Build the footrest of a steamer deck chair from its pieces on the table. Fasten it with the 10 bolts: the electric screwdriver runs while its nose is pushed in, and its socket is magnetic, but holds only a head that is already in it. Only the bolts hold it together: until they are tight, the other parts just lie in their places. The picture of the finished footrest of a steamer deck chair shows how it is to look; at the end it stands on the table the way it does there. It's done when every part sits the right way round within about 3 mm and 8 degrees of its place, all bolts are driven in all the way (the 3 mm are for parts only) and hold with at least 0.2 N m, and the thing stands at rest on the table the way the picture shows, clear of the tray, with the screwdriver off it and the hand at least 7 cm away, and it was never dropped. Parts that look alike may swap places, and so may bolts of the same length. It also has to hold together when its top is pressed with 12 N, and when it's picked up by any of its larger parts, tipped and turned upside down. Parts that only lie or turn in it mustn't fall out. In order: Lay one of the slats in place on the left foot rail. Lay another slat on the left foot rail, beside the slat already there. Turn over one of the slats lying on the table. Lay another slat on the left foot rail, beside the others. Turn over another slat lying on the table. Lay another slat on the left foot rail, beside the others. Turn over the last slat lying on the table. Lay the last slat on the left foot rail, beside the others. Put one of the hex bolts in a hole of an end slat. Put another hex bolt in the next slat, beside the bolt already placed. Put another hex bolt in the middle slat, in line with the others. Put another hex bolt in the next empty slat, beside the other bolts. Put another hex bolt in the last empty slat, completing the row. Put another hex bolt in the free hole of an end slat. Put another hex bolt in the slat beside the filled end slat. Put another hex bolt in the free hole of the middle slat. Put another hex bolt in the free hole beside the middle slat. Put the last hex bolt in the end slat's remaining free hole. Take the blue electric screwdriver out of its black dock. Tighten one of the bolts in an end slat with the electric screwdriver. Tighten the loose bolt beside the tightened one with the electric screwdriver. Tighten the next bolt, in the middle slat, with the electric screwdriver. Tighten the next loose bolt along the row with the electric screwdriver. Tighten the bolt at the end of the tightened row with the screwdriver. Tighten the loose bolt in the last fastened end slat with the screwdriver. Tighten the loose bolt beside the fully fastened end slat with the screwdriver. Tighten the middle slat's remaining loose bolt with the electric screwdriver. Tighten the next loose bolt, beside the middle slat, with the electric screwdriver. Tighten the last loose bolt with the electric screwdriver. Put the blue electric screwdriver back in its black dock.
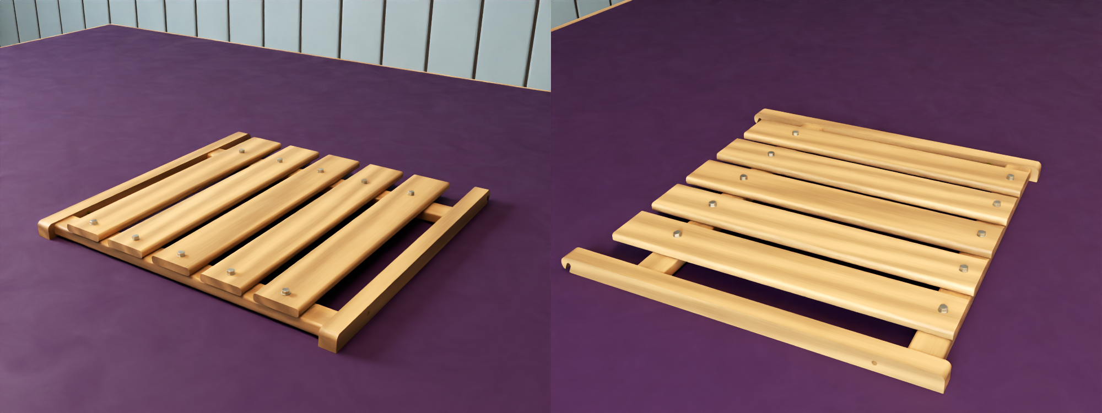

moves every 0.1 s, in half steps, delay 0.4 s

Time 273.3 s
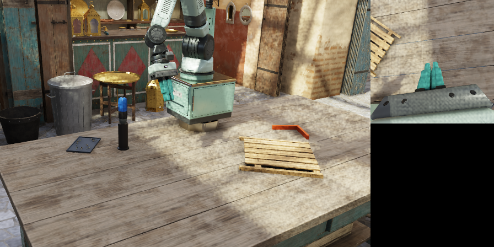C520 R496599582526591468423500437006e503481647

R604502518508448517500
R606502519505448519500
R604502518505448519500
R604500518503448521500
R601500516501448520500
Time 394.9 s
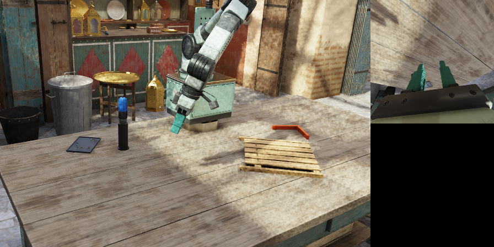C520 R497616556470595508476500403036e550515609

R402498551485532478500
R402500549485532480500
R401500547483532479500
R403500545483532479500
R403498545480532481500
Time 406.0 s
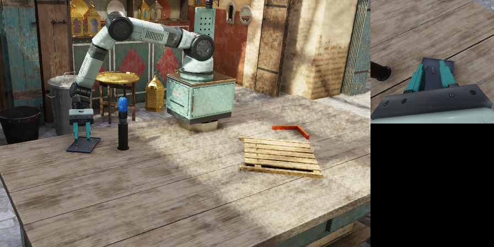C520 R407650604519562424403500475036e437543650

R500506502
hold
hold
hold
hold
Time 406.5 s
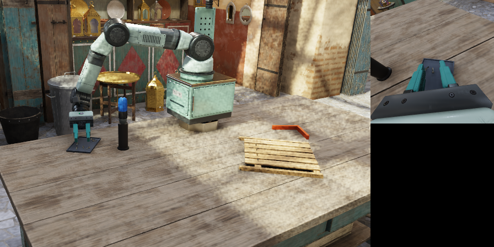C520 R407650605521550416403500475036e434550655

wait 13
R500500498500500500475
R503504496
R503506494
R503508494
R503510494
R503510496
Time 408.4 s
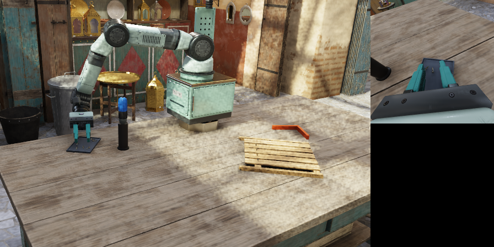C520 R407651605521550416403500475034e434550655

R503510496
R501510496
R503508496
R503506496
R501506496
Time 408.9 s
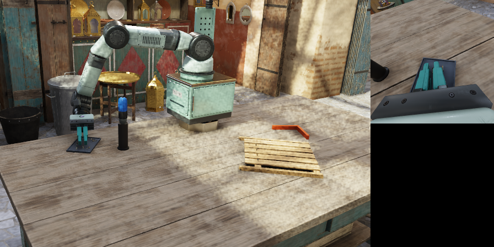C520 R408653604521550416403500475011e434552655

R500506498
R500506500
R500506500
R500500500
hold
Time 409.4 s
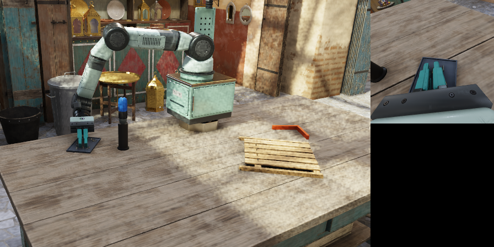C520 R408655602521550416403500475011e434554654

hold
hold
hold
hold
hold
R500500500500500500489
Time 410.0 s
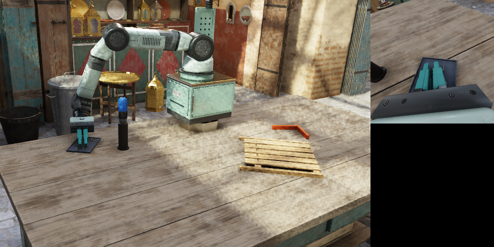C520 R408655602521550416403500475011e434554654

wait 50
R500488500
R500472500
R500450500
R502434500
R500414500
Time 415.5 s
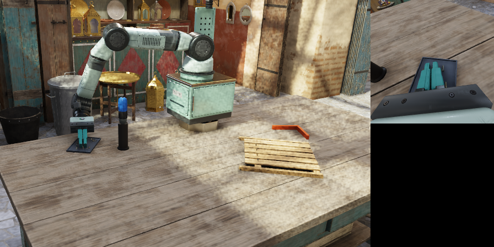C520 R408655602521550416403500475006e434554654

R498400498
R498392498
R500390498
R500388500
R500388502
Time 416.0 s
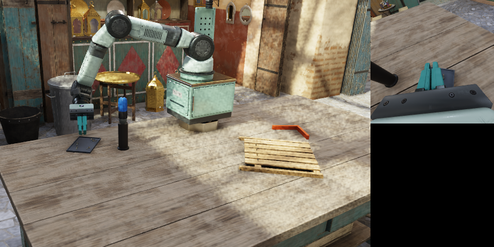C520 R408639603521550416403499476006e436541654

R512394500504498501500
R527398496508496501500
R554430487520490505500
R581464481531484508500
R602492476537480513500
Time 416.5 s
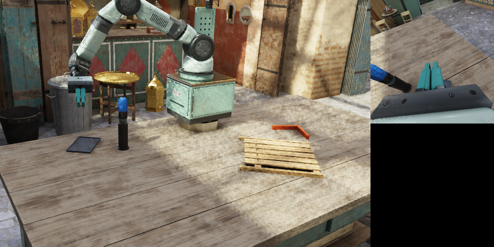C520 R408609603521550416403500476006e446518656

R606504478538478515500
R608506480540478516500
R608506478540480518500
R608504478538480519500
R606504478538480519500
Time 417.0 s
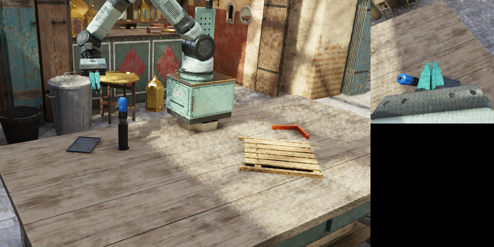C520 R427597598525570433407499464006e465498651

R604504480537480521500
R606504478537478523500
R600502479533480525500
R600502477533480525500
R600502477533480527500
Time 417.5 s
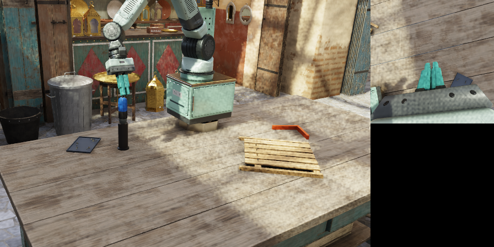C520 R455599593521592466415500448006e489487643

R602502476532480529500
R602500478530480528500
R602498480526478528500
R605498488524476528500
R603498498519476525500
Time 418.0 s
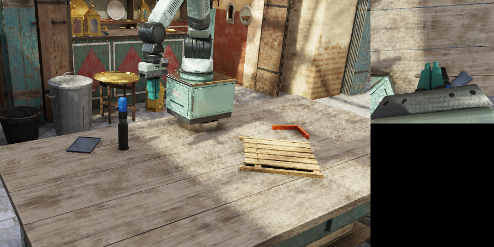C520 R481599587502600498426500432006e514484636

R606500508515476520500
R604500518510476514500
R601500530507474507500
R601500542504474503500
R594502551500474498500
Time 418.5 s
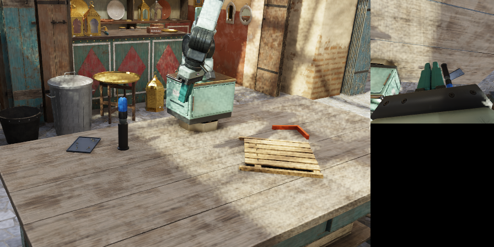C520 R508599584476596516442499419006e538488632

R595502559497474494500
R592502563497474492500
R590500565497474490500
R588500565497474490500
R590500565499474490500
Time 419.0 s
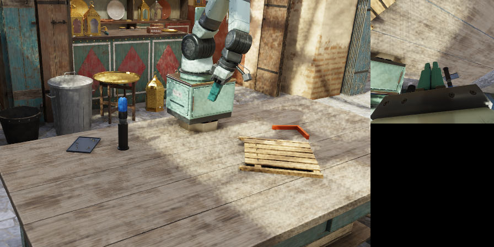C520 R534599594468594513463500407006e551487642

R590500565499476490500
R590502567500476488500
R592502567500474488500
R588504565501474490500
R577526557501478490500e523508507
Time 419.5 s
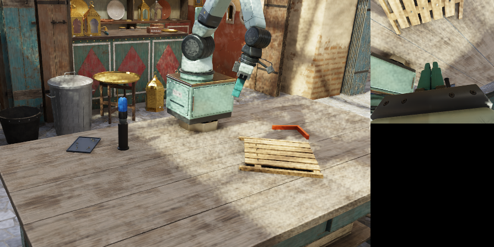C520 R558599611474597503486500401006e552481657

R562558547501482492500
R538586529501488494500
R518602515
R504608503
R500610500
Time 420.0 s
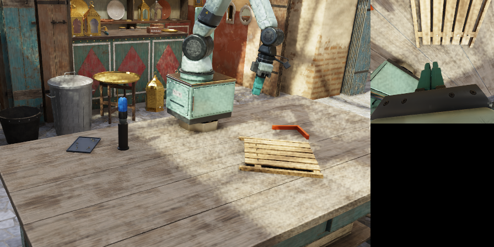C520 R581603627483599498508500400006e554480665

R498602500
R498592500
R500574500
R502554500
R502538500
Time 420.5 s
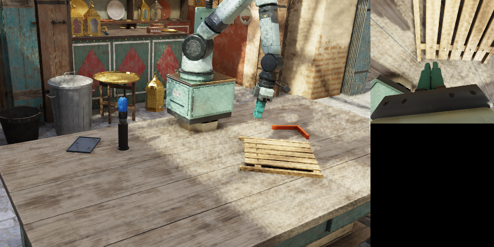C520 R584630630484599498511500401006e574494655

R500526500
R500514500
R500508500
hold
hold
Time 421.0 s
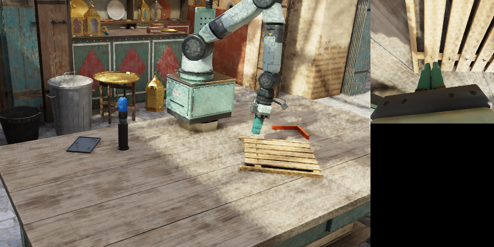C520 R584646630485599498511500401006e585508648

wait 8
R502502498
R506504499
R508506501
R508506503
R508506501
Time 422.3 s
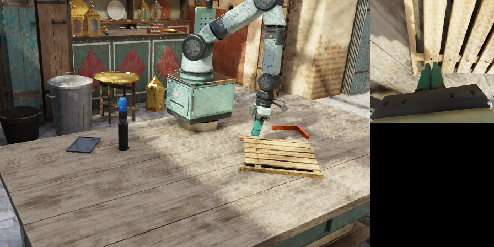C520 R584647630485599498511500401006e586509647

R508506501
R508506501
R508506501
R506508501
R504508501
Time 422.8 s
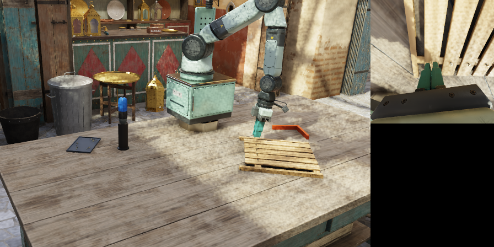C520 R586649630485599498511500401006e588511647

R502508500
R502508500
R500506500
R500504500
hold
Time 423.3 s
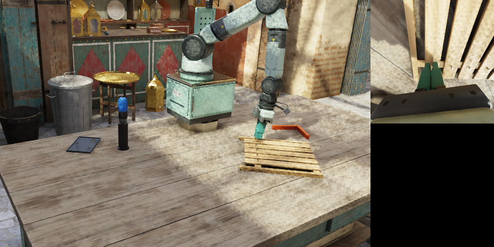C520 R588651630485599498511500401006e589513647

R500504500
R500504500500500502500
R500502500499500506500
R500502500499500508500
R500502500499500508500
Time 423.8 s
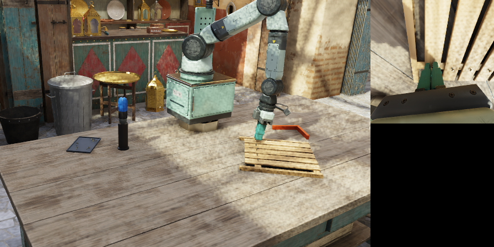C520 R588652630485599498511500401006e590514647

R500504500499500508500e511510512
R500504500499500508500
R500502500499500506500
hold
R500500500
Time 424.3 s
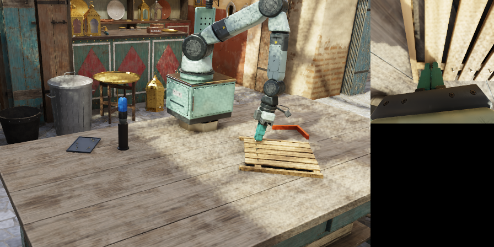C520 R588653630480598498511500401006e592516650

hold
hold
R500500500500500500518
hold
hold
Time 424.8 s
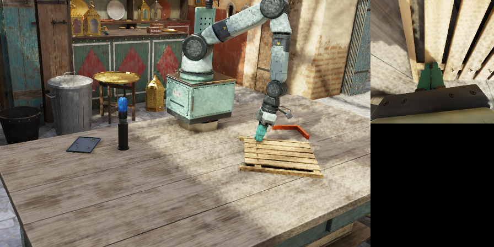C520 R588653630476597497511500401006e594517651

hold
hold
hold
hold
hold
hold
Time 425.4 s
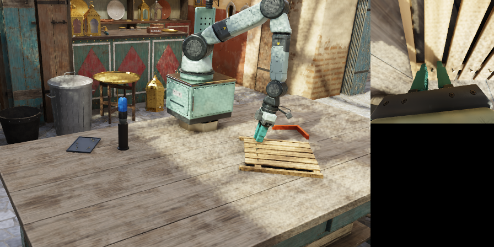C520 R588653630476597497511500401024e594517651

hold
hold
hold
hold
hold
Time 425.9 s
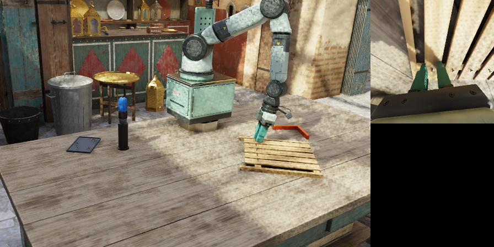C520 R588653630476597497511500401024e594517651

hold
hold
hold
hold
hold
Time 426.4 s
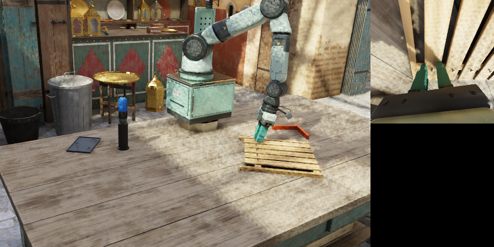C520 R588653630476597497511500401024e594517651

hold
hold
hold
hold
hold
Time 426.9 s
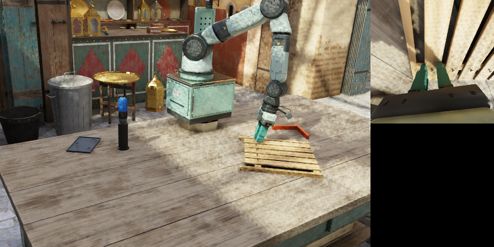C520 R588653630476597497511500401024e594517651

hold
hold
hold
hold
hold
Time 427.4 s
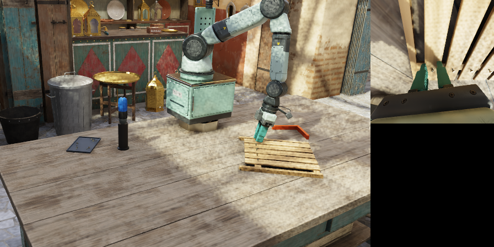C520 R588653630476597497511500401024e594517651

hold
hold
hold
hold
hold
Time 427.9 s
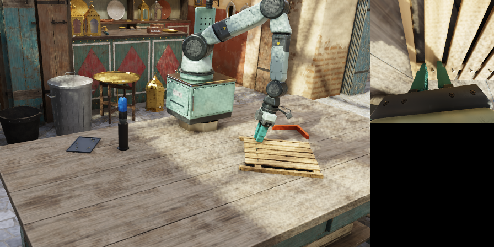C520 R588653630476597497511500401024e594517651

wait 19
R500494500
R500480500
R500460500
R500440500
R500422500500500502512
R500402498
R500394500e433420531
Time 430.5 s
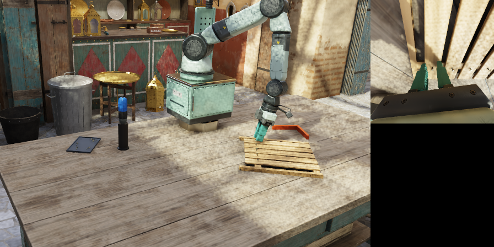C520 R588651630476597497511500401024e593516652

R500392500
R498388500500500500500
R496388499
R487398494503504496500
R463416479501514490500
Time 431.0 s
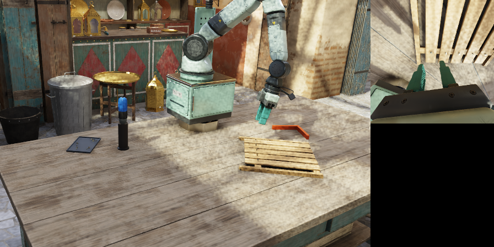C520 R588630630476597497511499401036e582499659

R436438465502522484500
R417470456501528480500
R410492451499532476500
R408502447497532475500
R405502445495532475500
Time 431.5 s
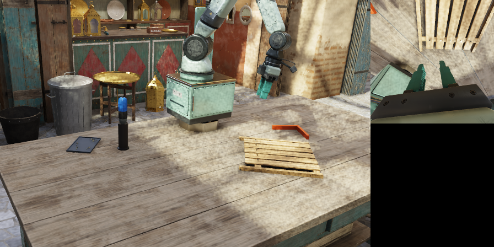C520 R585603628480598498507500400036e560482666

R409500445495530477500
R411498443493530477500
R407498441491532477500
R407498445491532479500
R404498447489532478500
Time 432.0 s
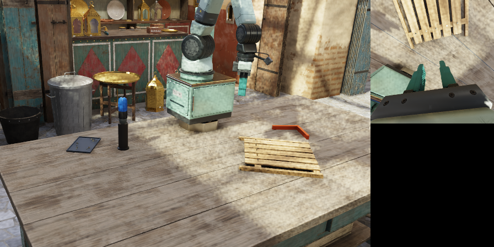C520 R561599616501600500480500402036e541476662

R402498450487530480500
R397498458487530480500
R398498466486530482500
R397498474486528484500
R392498479486526484500
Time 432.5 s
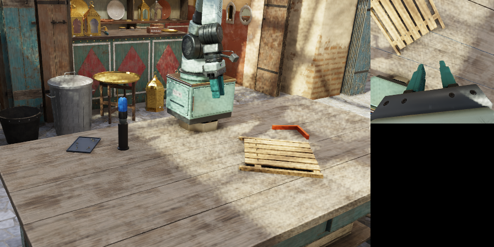C520 R537599601521597489453500412036e529476656

R391498487486526486500
R392500495486526488500
R391500503486524488500
R390500509486522488500
R386498511485522490500
